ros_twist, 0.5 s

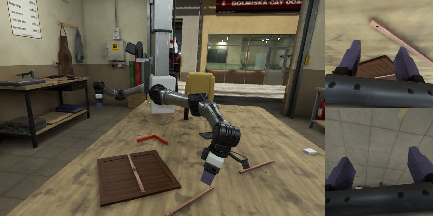R 491 -198 841, 0 0 -100, 0 100 0, 94. L -29 882 826, 21 -15 -97, 57 82 0, 60. Base. Camera 260 1446 1235, -19 -95 -25, -98 19 2

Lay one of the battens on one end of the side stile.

right_twist: {linear: {x: 0.000, y: 0.000, z: 0.000}, angular: {x: 0.00, y: 0.00, z: 0.00}}
right_gripper: {position: 0.094}
left_twist: {linear: {x: -0.002, y: 0.004, z: -0.030}, angular: {x: 0.00, y: 0.00, z: 0.00}}
left_gripper: {position: 0.060}
cmd_vel: {linear: {x: 0.000, y: 0.000}, angular: {z: 0.000}}
